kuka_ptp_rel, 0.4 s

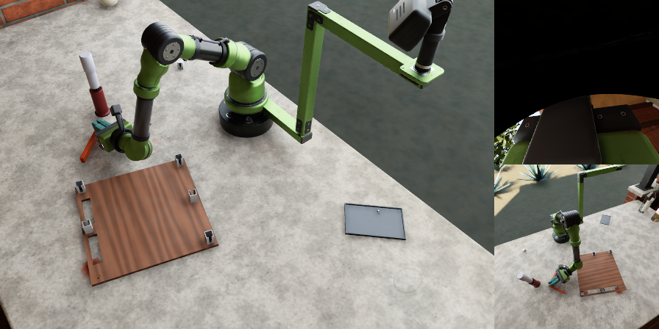R joints -7 51 -7 115 -114 83 -39, 391 -207 44, 13 -96 -24, 99 13 0, 6. Camera 659 857 970, -41 -54 -74, -79 61 0

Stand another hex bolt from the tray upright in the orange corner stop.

PTP_REL {A1 0.35, A2 0.91, A3 -0.20, A4 -0.16, A5 -0.46, A6 -0.38, A7 0.97}
GRIP(5.2)
